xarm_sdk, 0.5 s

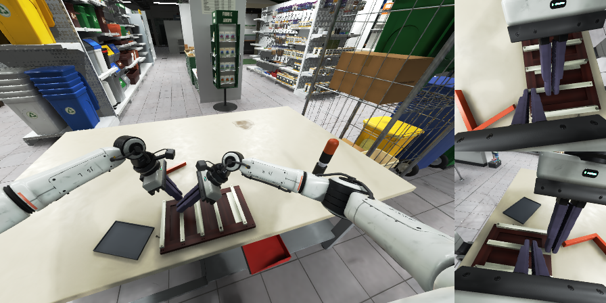R 495 51 38, -1 75 -66, 100 1 0, 7. L 548 59 38, 0 -31 -95, -100 0 0, 6. Base. Head -16 38. Camera 152 -24 531, 76 -22 -61, -27 -96 0
right.set_servo_cartesian([494.9, 50.9, 38.0, 179.9, -48.6, 90.6])
right.set_gripper_position(47)
left.set_servo_cartesian([548.2, 59.1, 38.4, 179.9, -18.3, -89.9])
left.set_gripper_position(42)
base.move(0.0, 0.0, 0.0)
head.move(-15.9, 37.9)

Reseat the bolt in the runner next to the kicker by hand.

right.set_servo_cartesian([494.1, 49.3, 31.2, 180.4, -47.9, 90.3])
right.set_gripper_position(57)
left.set_servo_cartesian([548.5, 59.2, 38.2, 179.9, -18.3, -90.0])
left.set_gripper_position(0)
base.move(0.0, -0.1, 0.0)
head.move(-15.8, 37.9)
